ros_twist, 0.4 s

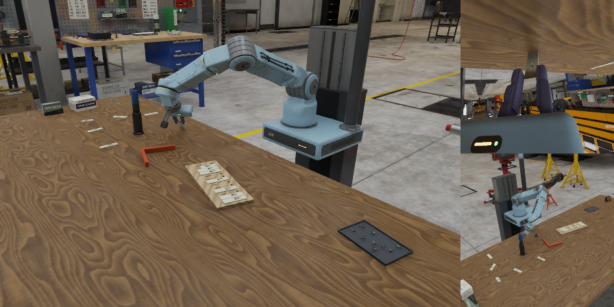R 513 -294 60, -39 -37 -84, 69 -73 0, 20. Base. Camera 1269 994 551, -58 -71 -40, -78 63 0

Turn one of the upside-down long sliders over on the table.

twist: {linear: {x: 0.025, y: 0.022, z: -0.035}, angular: {x: 0.42, y: -0.43, z: 0.00}}
gripper: {position: 0.016}
cmd_vel: {linear: {x: 0.000, y: 0.000}, angular: {z: 0.000}}
